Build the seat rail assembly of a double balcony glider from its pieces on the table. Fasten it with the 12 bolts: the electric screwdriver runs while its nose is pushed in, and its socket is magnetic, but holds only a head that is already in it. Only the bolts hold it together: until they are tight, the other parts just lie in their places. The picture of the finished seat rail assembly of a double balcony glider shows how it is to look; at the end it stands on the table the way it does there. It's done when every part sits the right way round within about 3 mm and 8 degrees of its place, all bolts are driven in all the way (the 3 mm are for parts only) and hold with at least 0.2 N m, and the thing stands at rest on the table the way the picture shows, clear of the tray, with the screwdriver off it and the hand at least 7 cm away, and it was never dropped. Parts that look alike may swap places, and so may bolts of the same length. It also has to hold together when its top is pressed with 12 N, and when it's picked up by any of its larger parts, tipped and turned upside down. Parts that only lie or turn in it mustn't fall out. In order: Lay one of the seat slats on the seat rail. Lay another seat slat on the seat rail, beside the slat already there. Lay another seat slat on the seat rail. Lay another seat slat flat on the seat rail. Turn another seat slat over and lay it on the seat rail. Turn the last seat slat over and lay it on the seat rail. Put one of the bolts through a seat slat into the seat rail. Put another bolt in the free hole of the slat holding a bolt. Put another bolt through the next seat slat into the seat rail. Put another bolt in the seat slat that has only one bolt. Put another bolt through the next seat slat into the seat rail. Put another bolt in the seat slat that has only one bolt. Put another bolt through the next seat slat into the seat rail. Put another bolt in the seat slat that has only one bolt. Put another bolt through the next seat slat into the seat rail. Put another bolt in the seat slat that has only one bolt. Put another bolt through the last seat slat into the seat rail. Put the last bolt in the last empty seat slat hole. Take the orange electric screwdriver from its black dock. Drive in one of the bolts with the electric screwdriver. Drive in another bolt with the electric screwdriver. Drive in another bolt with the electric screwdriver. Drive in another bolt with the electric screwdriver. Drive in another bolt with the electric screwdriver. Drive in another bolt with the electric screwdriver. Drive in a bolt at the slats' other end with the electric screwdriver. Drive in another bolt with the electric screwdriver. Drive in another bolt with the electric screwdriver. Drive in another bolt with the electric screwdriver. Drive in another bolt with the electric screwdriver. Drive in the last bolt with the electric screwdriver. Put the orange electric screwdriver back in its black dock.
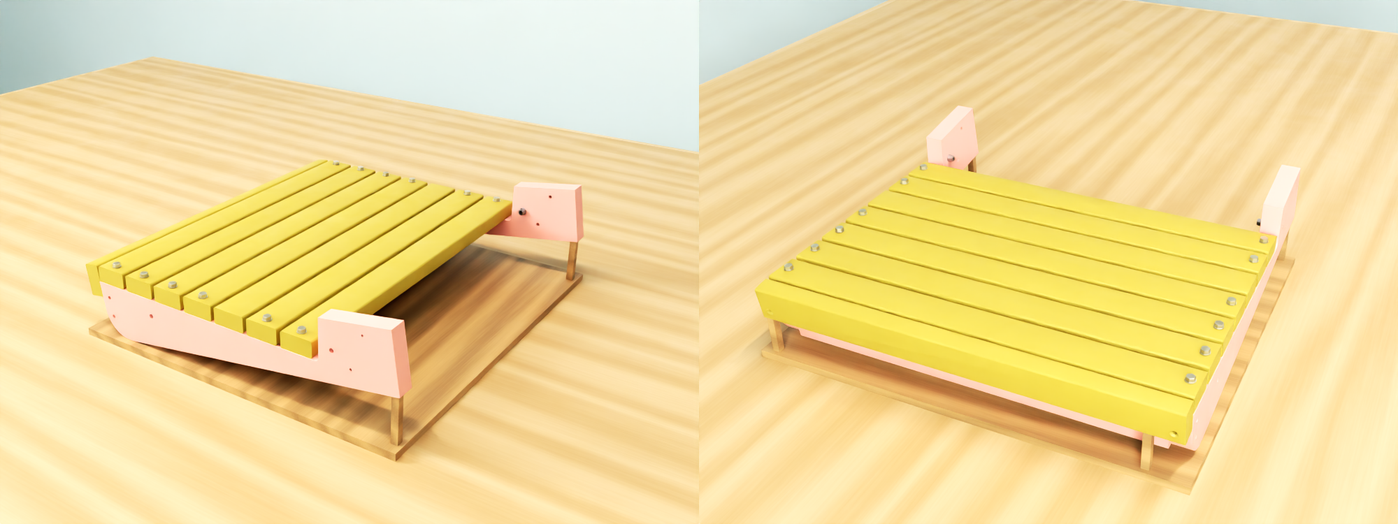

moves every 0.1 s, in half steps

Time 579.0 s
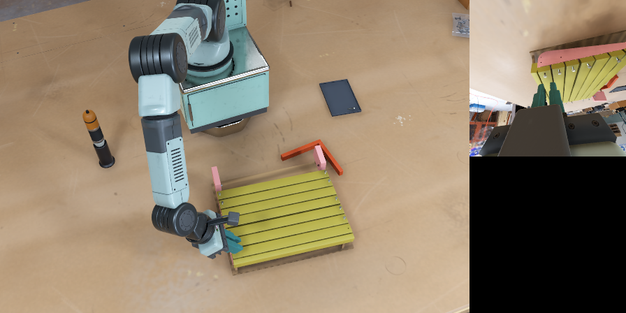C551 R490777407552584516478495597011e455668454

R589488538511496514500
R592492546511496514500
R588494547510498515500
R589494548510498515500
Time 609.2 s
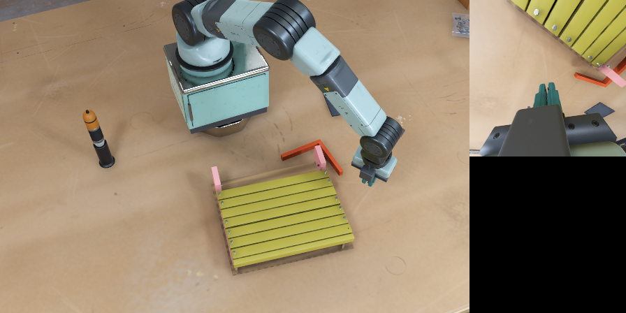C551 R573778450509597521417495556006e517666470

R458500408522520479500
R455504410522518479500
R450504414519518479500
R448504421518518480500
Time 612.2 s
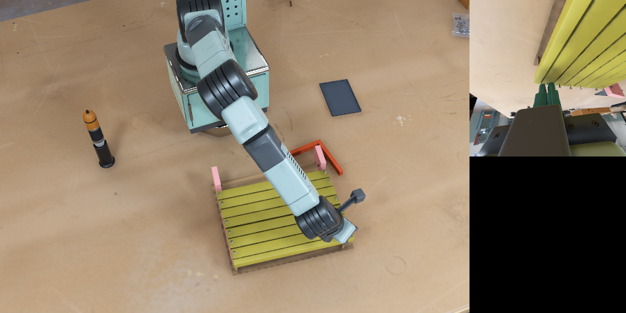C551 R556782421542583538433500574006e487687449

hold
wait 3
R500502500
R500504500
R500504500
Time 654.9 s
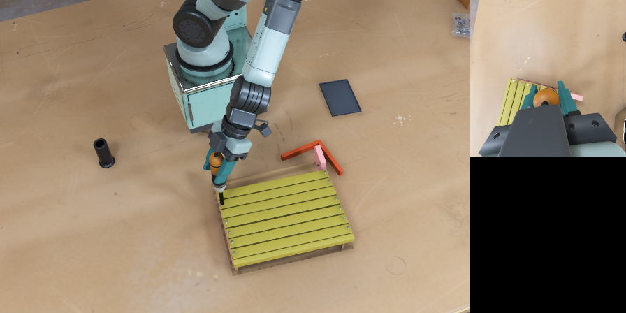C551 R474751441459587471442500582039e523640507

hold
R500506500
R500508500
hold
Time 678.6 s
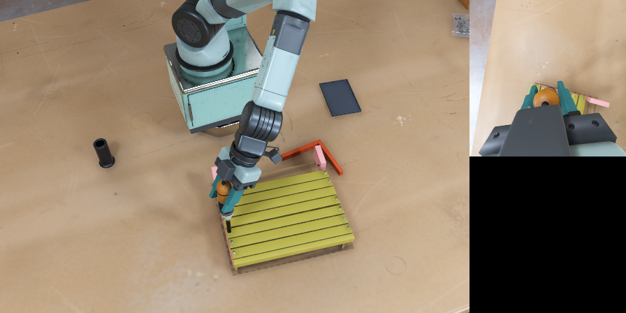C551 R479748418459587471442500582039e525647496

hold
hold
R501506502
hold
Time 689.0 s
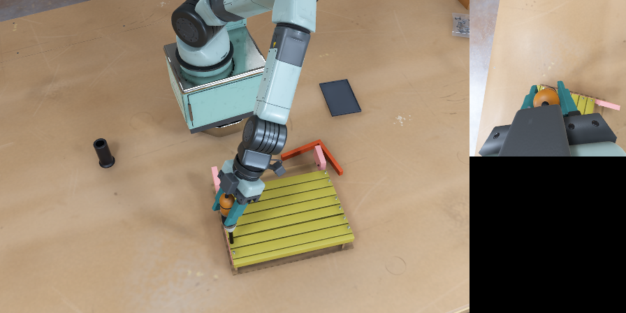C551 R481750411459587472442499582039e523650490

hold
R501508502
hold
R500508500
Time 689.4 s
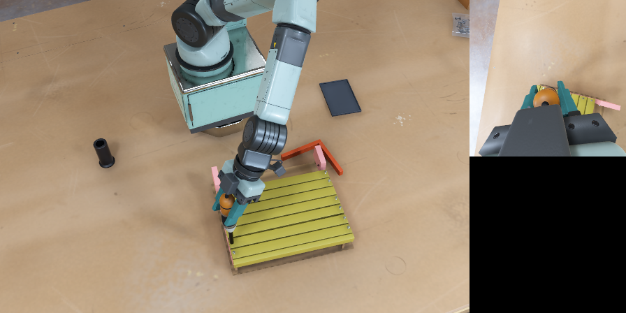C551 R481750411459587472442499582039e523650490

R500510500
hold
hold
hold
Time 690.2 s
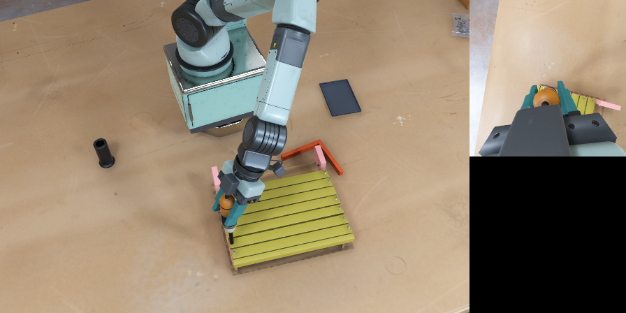C551 R481750411459587472442499582039e523650490

hold
R500508500
R500510500
hold
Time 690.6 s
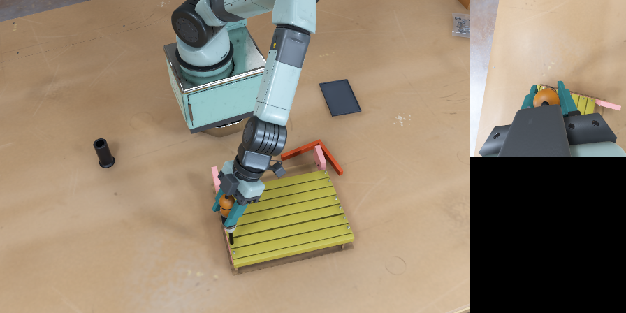C551 R481751411459587472442499582039e523651490

R501508502
hold
hold
R500508500
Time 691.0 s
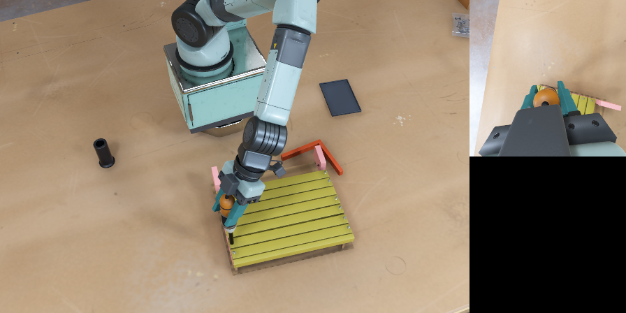C551 R481751411459587472442499582039e523651490

R500510500
hold
hold
R500508500
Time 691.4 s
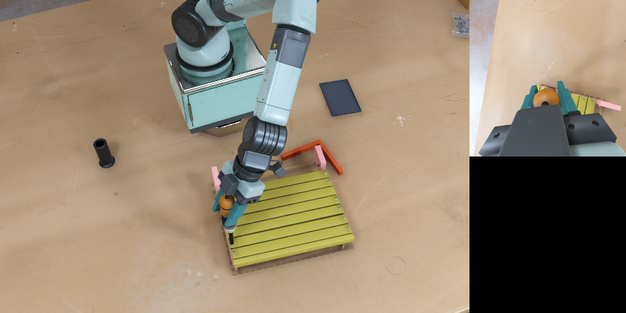C551 R481751411459587472442499582039e523651490

hold
hold
hold
hold
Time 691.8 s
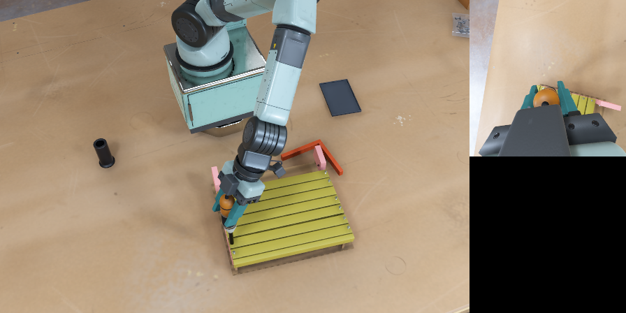C551 R481751411459587472442499582039e523651490

hold
hold
hold
hold
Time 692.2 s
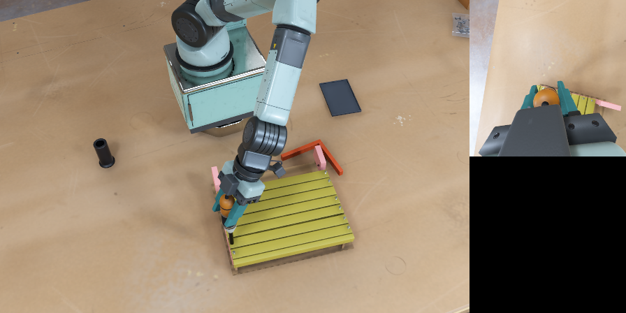C551 R481751411459587472442499582039e523651490

R500494500
R502476499
R502468496
R502468490
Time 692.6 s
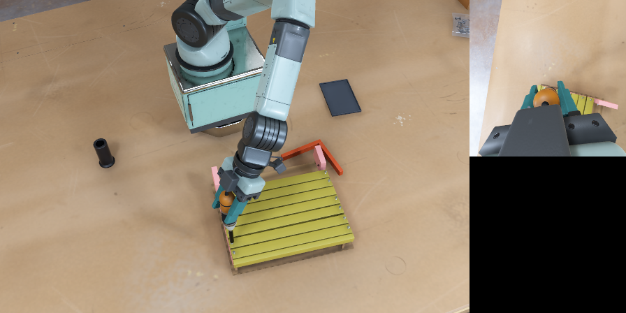C551 R481746410459587472442499582039e522649491

R505478478
R508490465
R507500468
R503506482
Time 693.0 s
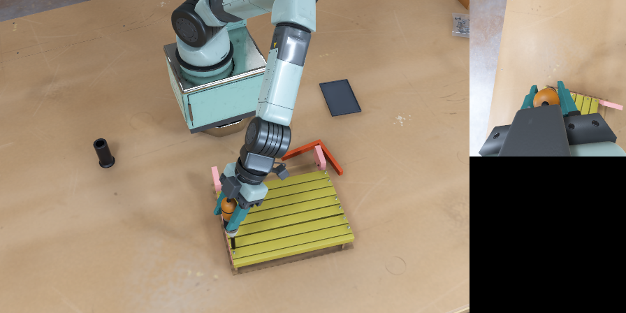C551 R482745405459587472442499582039e522650489

R504506492
R500502497
hold
hold
hold
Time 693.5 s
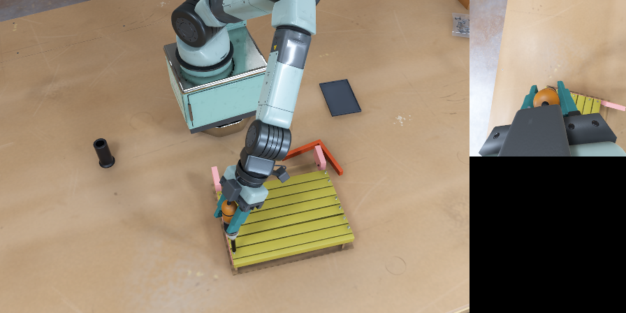C551 R482746404459587472442499582039e522651488

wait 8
R500500500
R500504500
R500508500
R500510500
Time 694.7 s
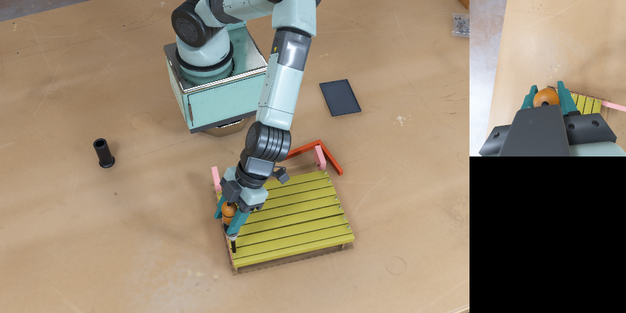C551 R482747404459587472442499582039e522652487

R501512502
R501510502
R501512502
hold
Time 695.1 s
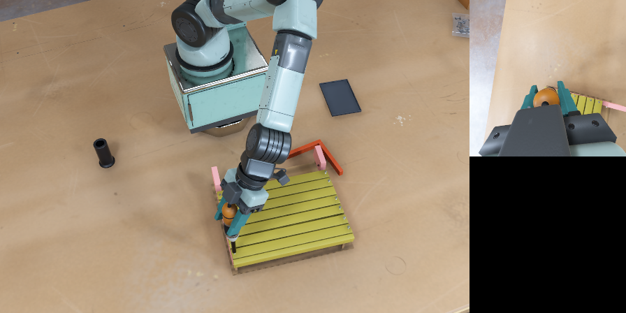C551 R482748404459587472442499582039e523653487

R500506500
hold
R500506500
R501508502
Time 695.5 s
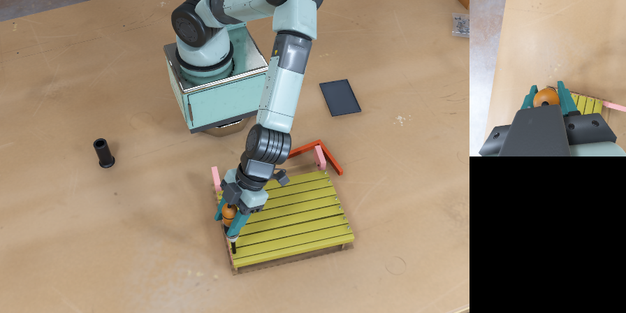C551 R482749404459587472442499582039e523653486

R501508502
R500508500
R500508500
hold
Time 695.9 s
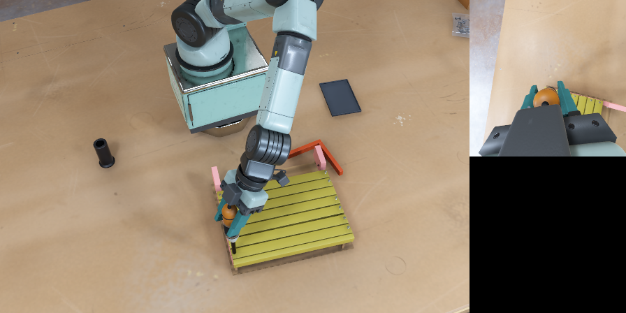C551 R482749404459587472442499582039e523653486

R501508502
hold
R501508502
R500508500
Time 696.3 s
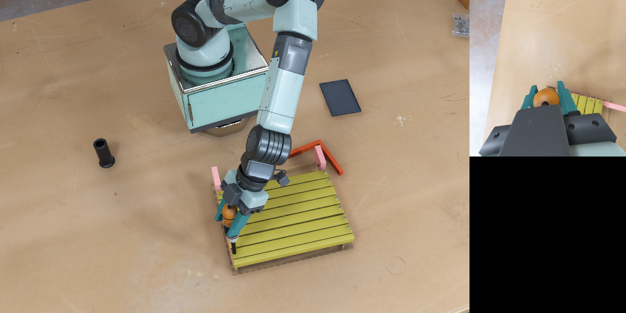C551 R482749404459587472442499582039e523653486

R500510500
hold
hold
hold
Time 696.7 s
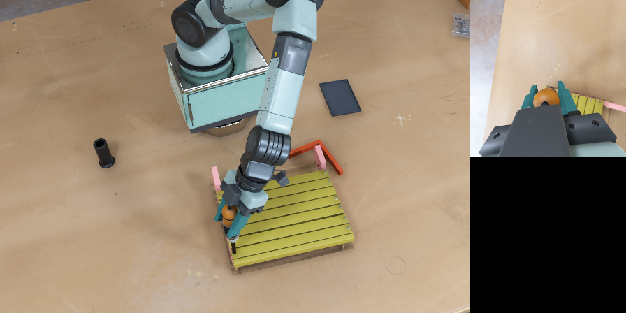C551 R482750404459587472442499582039e523653486

hold
hold
hold
Re493496495
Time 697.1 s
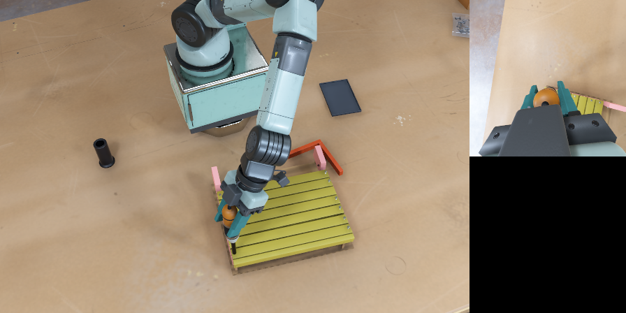C551 R482750404459587472442499582039e523654486

hold
R501508502
hold
R500508500
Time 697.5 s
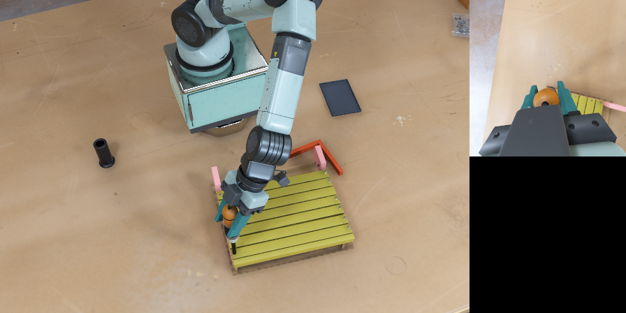C551 R482750404459587472442499582039e522653486

R500510500
hold
hold
hold
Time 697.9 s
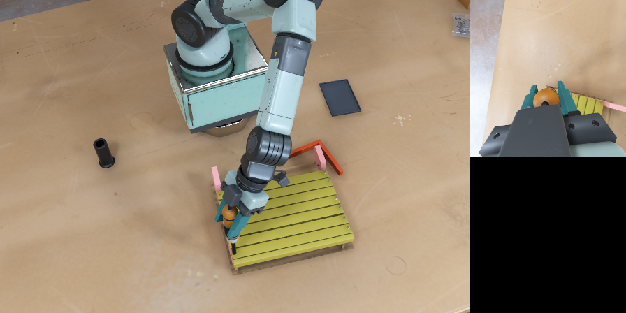C551 R482750404459587472442499582039e522653486

hold
hold
hold
hold
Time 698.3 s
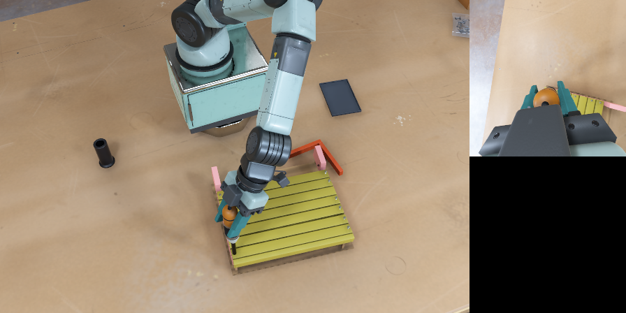C551 R482750404459587472442499582039e522653486

hold
R500510500
hold
hold
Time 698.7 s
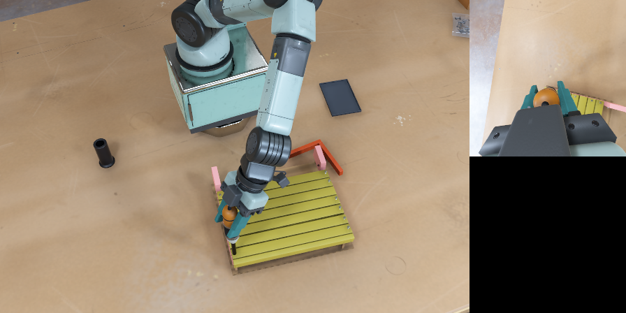C551 R482750404459587472442499582039e522653485

R501508502
hold
hold
R500510500
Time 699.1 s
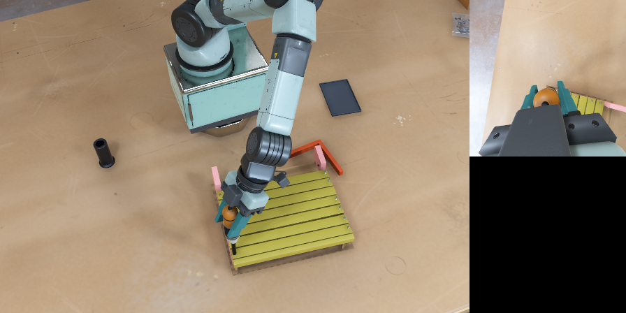C551 R482751404459587472442499582039e522653485

hold
hold
hold
hold
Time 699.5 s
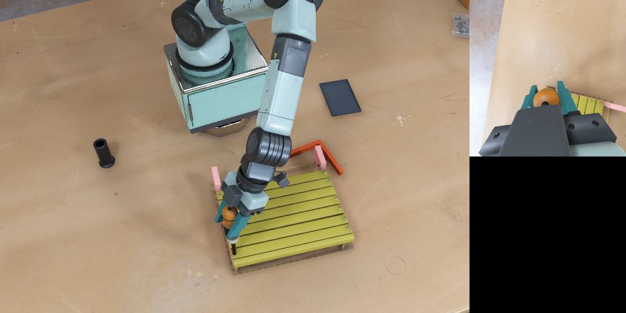C551 R482751404459587472442499581039e522653485

hold
hold
hold
hold
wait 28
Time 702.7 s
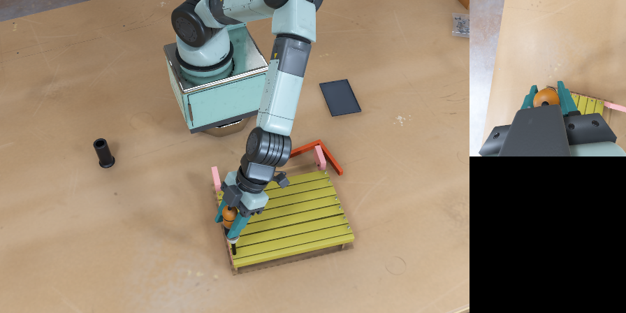C551 R482751404459587472442499582039e522653485

hold
hold
hold
hold
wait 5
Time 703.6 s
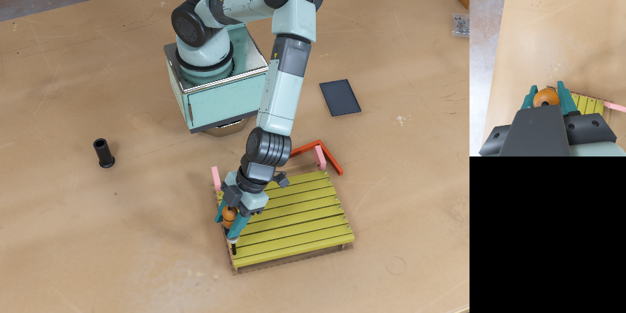C551 R482751404459587472442499582039e522653485

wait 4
R500506500
R500490500
R500472497
R502468499
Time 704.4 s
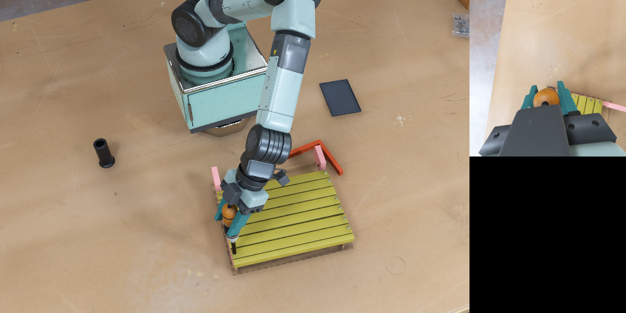C551 R482747403459587472442499582039e521652486

R507466499500496500500
R524478498502484499500
R545484494503472497500
R570490497505458496500
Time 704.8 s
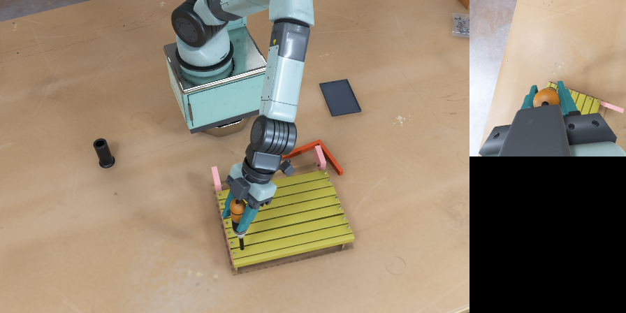C551 R489743403464588468431499572039e520648489

R590492499506446495500
R602492501506438495500
R606492506505436496500
R613494511503434497500
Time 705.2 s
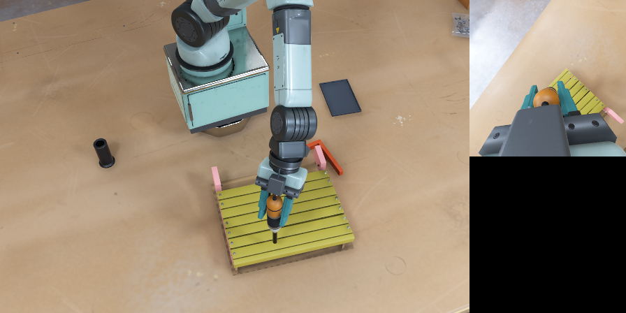C551 R511742404484590459406498534039e515641493

R609498516502436496500
R607496523500436497500
R604494529497436497500
R605492533497438497500
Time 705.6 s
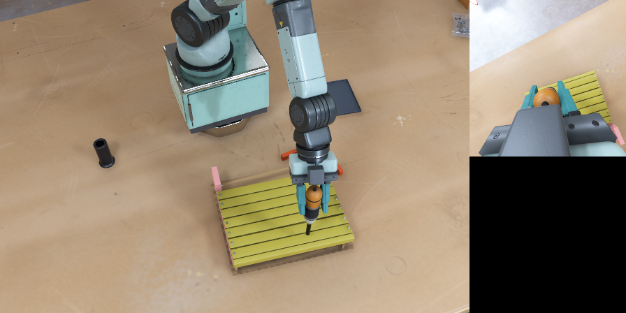C551 R534742409506590456401500487039e510637494

R605492536496440498500
R593496537495444497500
R578500535495450497500
R563502529495460497500
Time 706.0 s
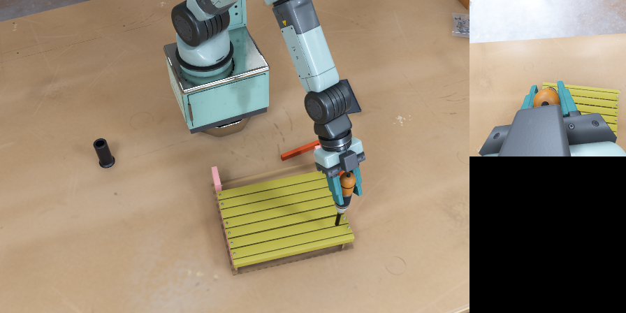C551 R553741417524588458413500450039e505636492

R552504522496470498500
R536502515497480500500
R523500509499488498500
R511500504499494498500
